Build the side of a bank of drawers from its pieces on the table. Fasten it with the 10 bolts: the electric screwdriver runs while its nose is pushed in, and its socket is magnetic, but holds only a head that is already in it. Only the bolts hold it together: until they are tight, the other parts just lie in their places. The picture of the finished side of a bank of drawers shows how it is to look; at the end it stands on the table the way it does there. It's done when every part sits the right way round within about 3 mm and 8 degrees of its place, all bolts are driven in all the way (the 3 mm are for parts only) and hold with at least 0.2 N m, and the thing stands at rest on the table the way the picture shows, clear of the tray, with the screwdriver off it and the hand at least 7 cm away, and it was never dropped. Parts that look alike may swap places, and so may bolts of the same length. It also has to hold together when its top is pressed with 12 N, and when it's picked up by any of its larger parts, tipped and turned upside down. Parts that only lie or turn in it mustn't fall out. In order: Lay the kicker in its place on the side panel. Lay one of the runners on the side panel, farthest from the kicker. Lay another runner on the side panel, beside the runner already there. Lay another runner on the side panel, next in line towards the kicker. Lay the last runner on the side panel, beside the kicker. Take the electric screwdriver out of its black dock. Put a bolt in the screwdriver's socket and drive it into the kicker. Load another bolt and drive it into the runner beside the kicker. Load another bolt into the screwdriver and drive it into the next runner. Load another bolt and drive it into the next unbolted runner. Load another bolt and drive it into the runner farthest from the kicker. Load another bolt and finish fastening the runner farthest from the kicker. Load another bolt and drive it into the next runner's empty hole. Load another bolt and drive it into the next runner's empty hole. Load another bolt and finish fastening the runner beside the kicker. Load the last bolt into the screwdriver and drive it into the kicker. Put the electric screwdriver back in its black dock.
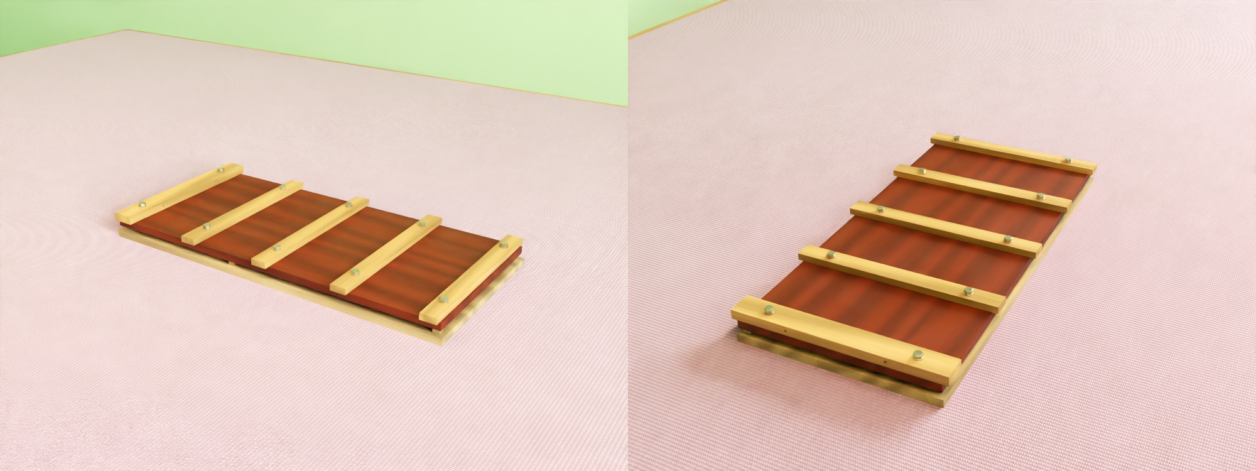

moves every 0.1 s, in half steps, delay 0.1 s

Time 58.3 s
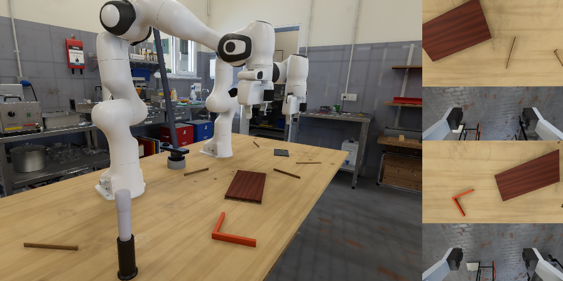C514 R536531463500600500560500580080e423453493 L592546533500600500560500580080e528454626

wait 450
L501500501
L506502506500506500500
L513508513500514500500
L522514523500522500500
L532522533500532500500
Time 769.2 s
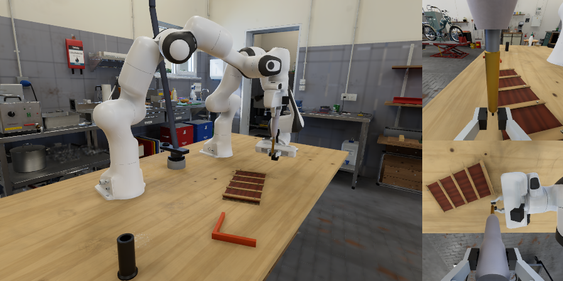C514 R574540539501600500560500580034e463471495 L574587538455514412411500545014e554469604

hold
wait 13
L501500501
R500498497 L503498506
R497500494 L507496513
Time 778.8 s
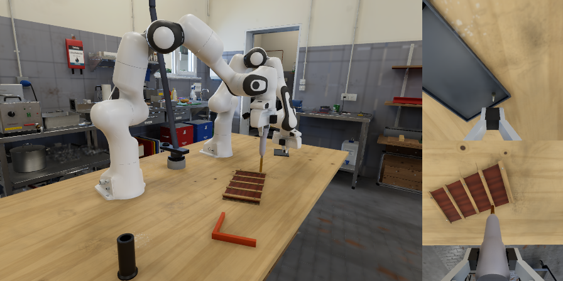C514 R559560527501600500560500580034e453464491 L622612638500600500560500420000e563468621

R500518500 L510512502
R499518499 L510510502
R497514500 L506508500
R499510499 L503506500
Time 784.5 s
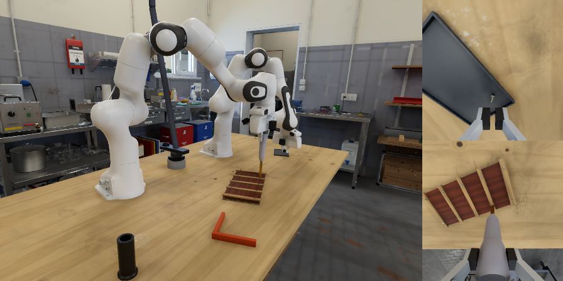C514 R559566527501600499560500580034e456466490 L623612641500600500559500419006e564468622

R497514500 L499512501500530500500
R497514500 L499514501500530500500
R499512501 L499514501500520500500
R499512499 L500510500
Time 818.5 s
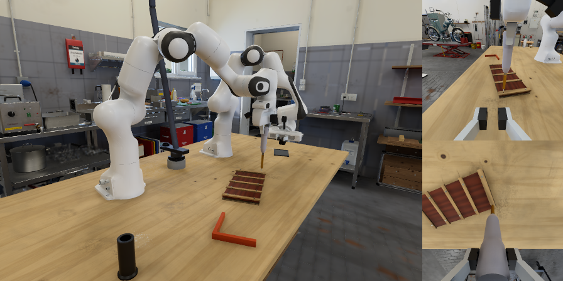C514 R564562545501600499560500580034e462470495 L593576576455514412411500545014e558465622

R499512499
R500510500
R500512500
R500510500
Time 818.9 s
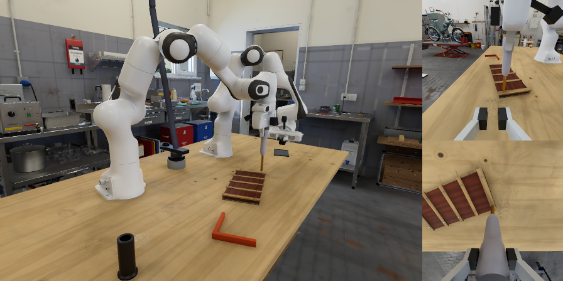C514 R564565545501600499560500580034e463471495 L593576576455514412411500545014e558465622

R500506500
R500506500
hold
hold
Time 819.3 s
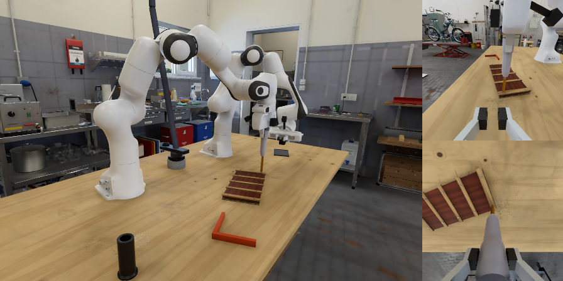C514 R564566545501600499560500580034e463471495 L593576576455514412411500545014e558465622

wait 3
R499506499
R499508499
R499510499
R499514499
R499516499
hold
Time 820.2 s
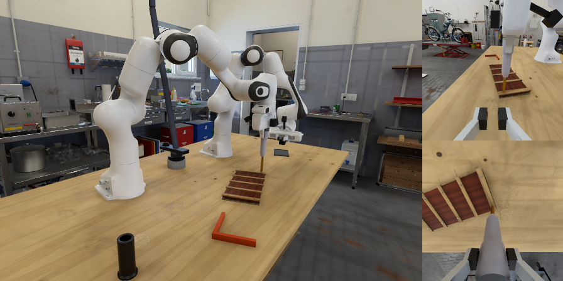C514 R564566545501600499560500580034e464471495 L593576576455514412411500545014e558465622

R499514499
hold
hold
hold
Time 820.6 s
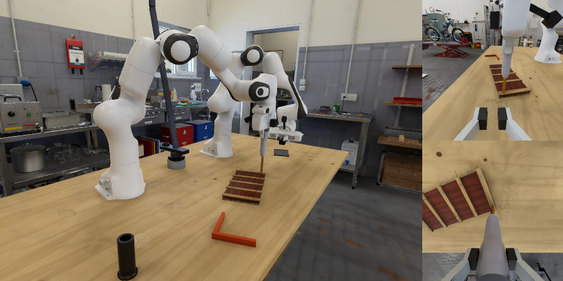C514 R564567545501600499560500580034e464471495 L593576576455514412411500545014e558465622

hold
hold
hold
hold
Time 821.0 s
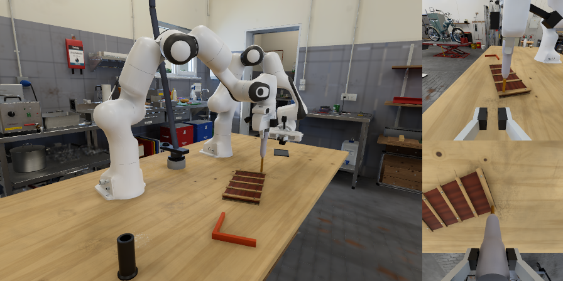C514 R564567545501600499560500580034e464471495 L593576576455514412411500545014e558465622

hold
R497512500
hold
R499512499
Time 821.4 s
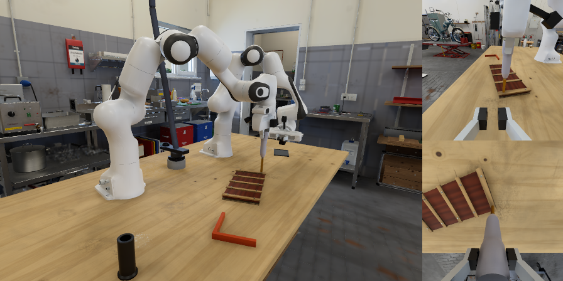C514 R564567545501600499560500580034e464471495 L593576576455514412411500545014e558465622

hold
R499514499
hold
hold
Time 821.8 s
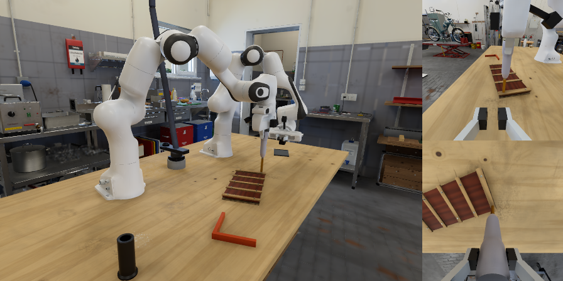C514 R564567545501600499560500580034e464472495 L593576576455514412411500545014e558465622

hold
R499514499
hold
hold
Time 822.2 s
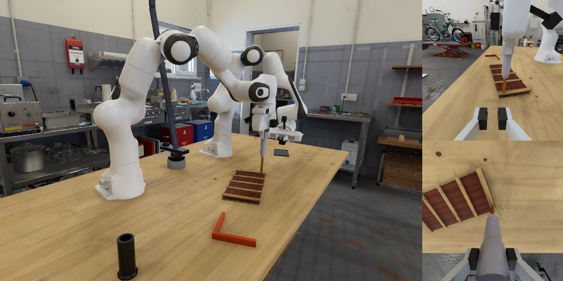C514 R564567545501600499560500580034e464472495 L593576576455514412411500545014e558465622

R499514499
hold
hold
hold
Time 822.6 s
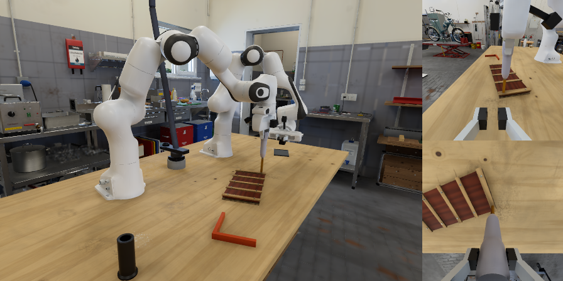C514 R564567545501600499560500580034e464472495 L593576576455514412411500545014e558465622

hold
R499514499
hold
hold
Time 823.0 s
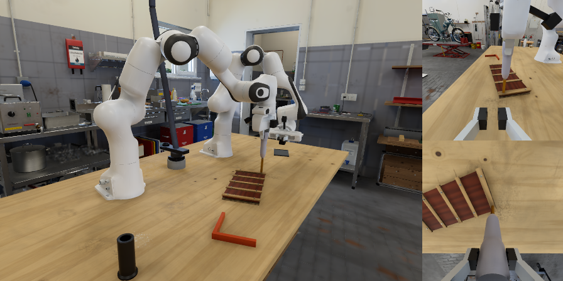C514 R564567545501600499560500580034e464472495 L593576576455514412411500545014e558465622

R497514500
hold
R499514499
hold
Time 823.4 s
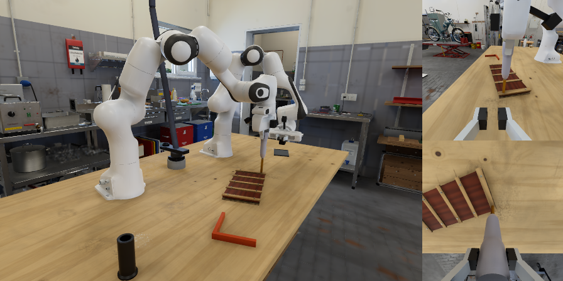C514 R564568545501600499560500580034e464472495 L593576576455514412411500545014e558465622

R497514497
hold
hold
R499514499
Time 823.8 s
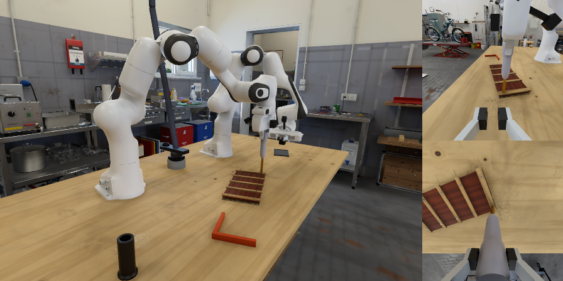C514 R564568545501600499560500580034e464472495 L593576576455514412411500545014e558465622

hold
hold
hold
hold
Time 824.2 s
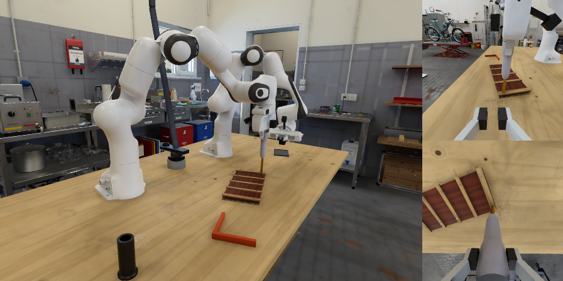C514 R564568545501600499559500580034e464472495 L593576576455514412411500545014e558465622

hold
hold
hold
hold
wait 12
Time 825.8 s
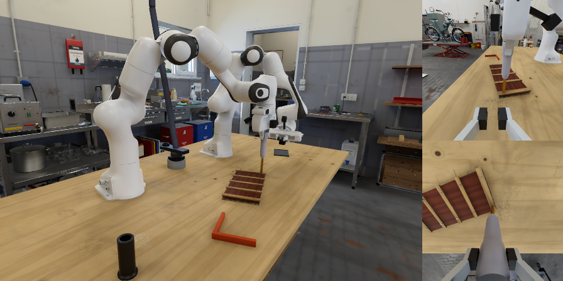C514 R564568545501600499560500580034e464472495 L593576576455514412411500545014e558465622

hold
hold
hold
hold
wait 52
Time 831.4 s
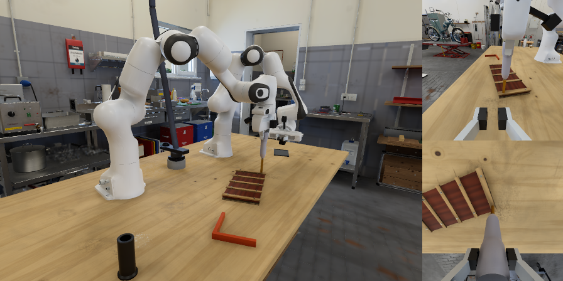C514 R564568545501600499560500580034e464472495 L593576576455514412411500545014e558465622

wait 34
R499508499
R500502500
R496500490506500497500
R486502477513500490500
R478506466519502485500
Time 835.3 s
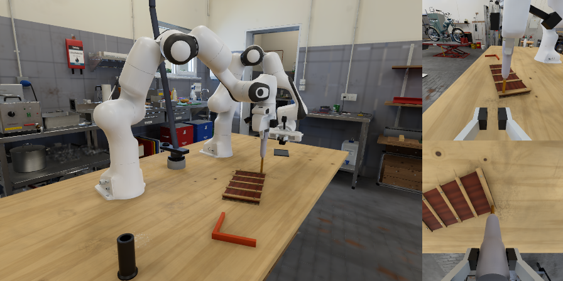C514 R564567544502600501560498580034e463471495 L593576576455514412411500545014e558465622

R472506466520502483500
R472508463520500483500e461476474
R472510463520500483500
R474510464519502485500
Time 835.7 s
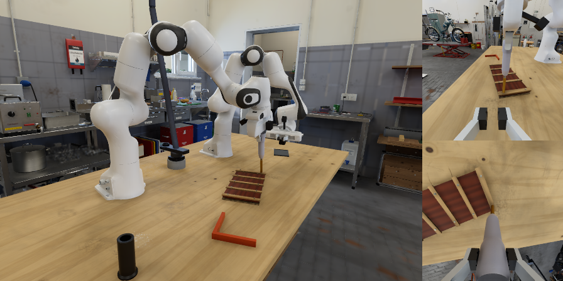C514 R558568537514598517558478578034e454465489 L593576576455514412411500545014e558465622

R475510469516502487500
R481504474511502492500
R485498479506500494500
R493482487
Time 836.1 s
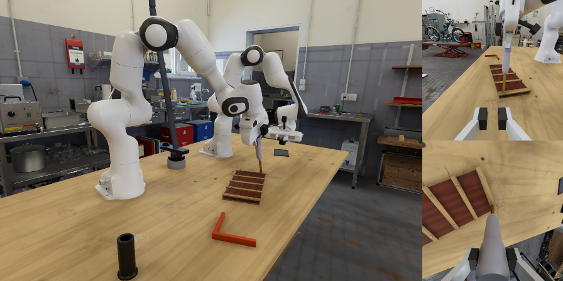C514 R553570530524592530556462574034e449462485 L593576576455514412411500545014e558465622

R497468497497500503500
R503466503
R501474504
R500478500500500500500
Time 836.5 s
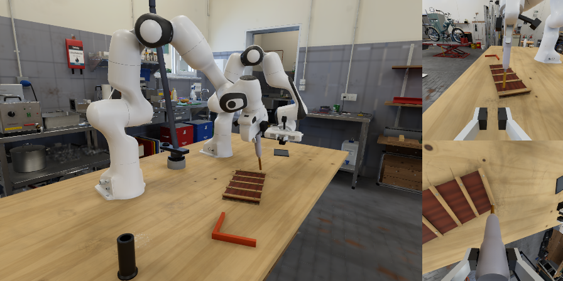C514 R552565529524593529556462574034e444460487 L593576576455514412411500545014e558465622

R497468497
R490458487
R483450477499500501500
R475450463497500503500
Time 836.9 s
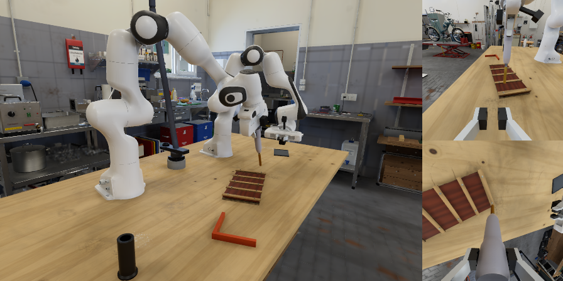C514 R551559528524593529556462574034e439457491 L593576576455514412411500545014e558465622

R467450449496500504500
R457454436496500504500
R450456426496500504500
R443462422496502504500
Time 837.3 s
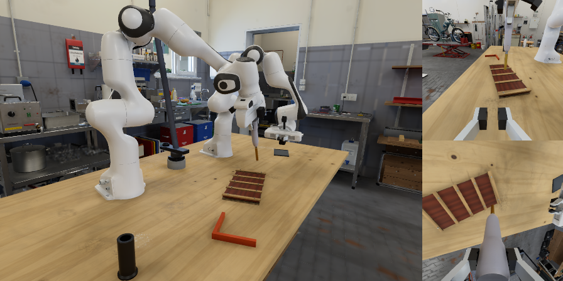C514 R545549518522594527556465575034e425455508 L593576576455514412411500545014e558465622

R437468419494502506500
R436472414493500504500
R437474410494500506500
R439474409494500506500e469510528
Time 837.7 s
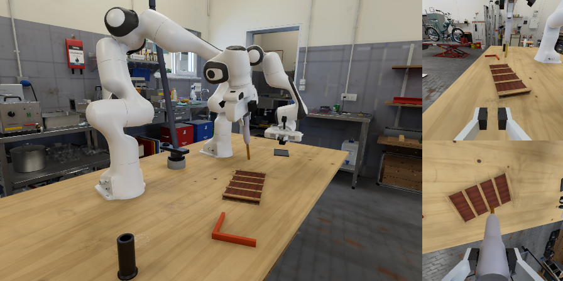C514 R532542501520595523557469576034e412456519 L593576576455514412411500545014e558465622

R440476410494500506500
R439476412494500506500
R436480409494502506500
R435482407494502506500
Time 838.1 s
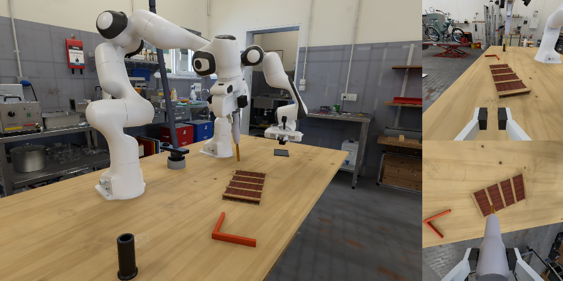C514 R519537482517597520558474578034e406458524 L593576576455514412411500545014e558465622

R433484409494500506500e496506513
R435486410494500506500
R437488410494502506500
R439490409494502506500
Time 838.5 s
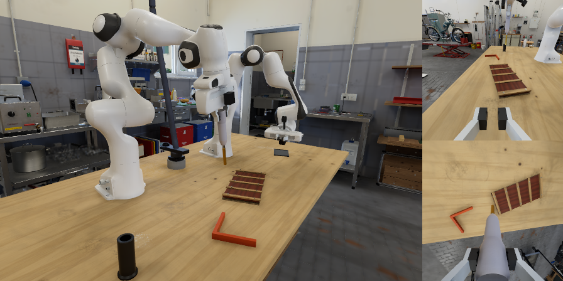C514 R505533463514598516558479579034e404459526 L593576576455514412411500545014e558465622

R440492407496500504500
R439494409496500504500
R437494410494502506500e516494487
R437494410493502504500
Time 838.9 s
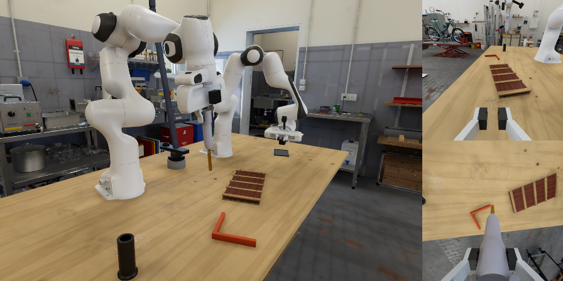C514 R493532445511599513559483579034e405458524 L593576576455514412411500545014e558465622

R436498409493500504500
R435502407494500506500
R435504407494502506500
R435506407494502506500
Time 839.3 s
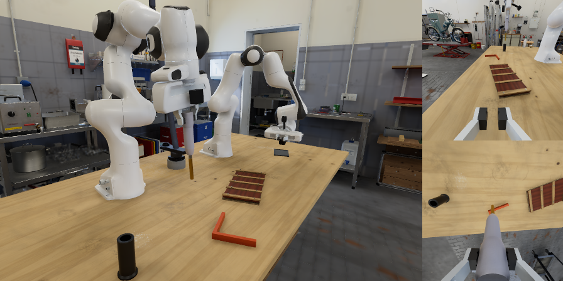C514 R479531426508599508559489580034e408456519 L593576576455514412411500545014e558465622

R433506406494500506500
R433508409493500504500e520490455
R433512412494502503500
R437516416494502503500
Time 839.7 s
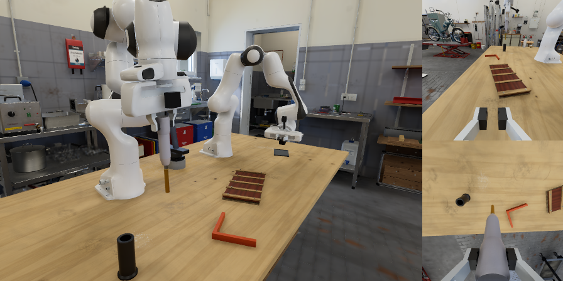C514 R465532406505600504560494580034e412454510 L593576576455514412411500545014e558465622

R442522420496500504500
R451524430494500506500
R458526443
R468524459496500501500
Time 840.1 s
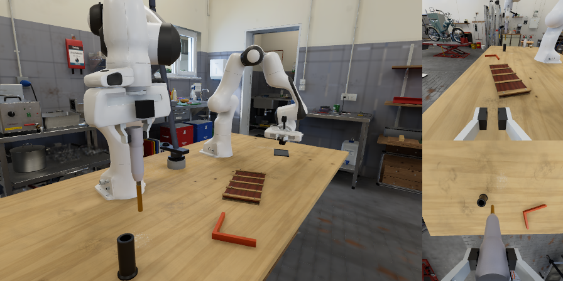C514 R453537390502600501560498580034e414453499 L593576576455514412411500545014e558465622

R478522471
R489516486
R494514494499502501500
hold
